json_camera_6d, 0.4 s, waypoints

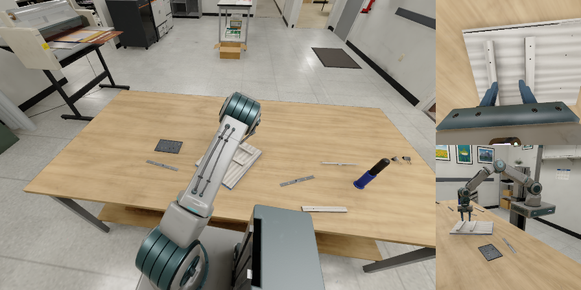R 101 -5 982, 0 69 73, -63 56 -54, 45. Base. Head -80 47. Camera 786, 0 -68 -73
{"arm": {"position": [0.101, -0.005, 0.982], "rotation": [0.777, 0.459, -0.431, -0.630, 0.562, -0.536], "gripper": 0.045}, "base": [0.000, 0.000, 0.000], "head": [-1.395, 0.816]}

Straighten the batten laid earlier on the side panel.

{"arm": {"position": [0.124, -0.027, 1.005], "rotation": [0.782, 0.455, -0.426, -0.624, 0.567, -0.538], "gripper": 0.042}, "base": [0.000, 0.000, 0.001], "head": [-1.389, 0.816]}
